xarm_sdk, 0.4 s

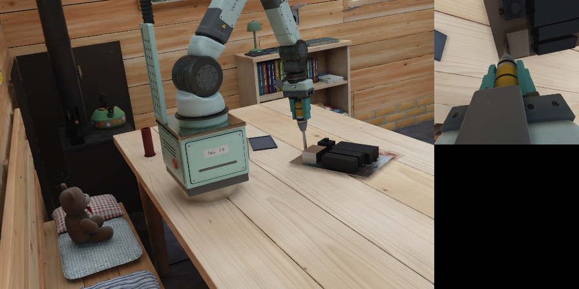R 378 31 164, 3 -7 -100, 44 -90 8, 35. Camera -417 -1296 622, 32 89 -33, 92 -37 -11
arm.set_servo_cartesian([377.7, 30.7, 164.2, 175.7, -0.1, 25.9])
arm.set_gripper_position(320)

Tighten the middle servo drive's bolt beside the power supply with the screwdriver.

arm.set_servo_cartesian([377.3, 31.0, 164.3, 176.0, 0.1, 25.9])
arm.set_gripper_position(0)
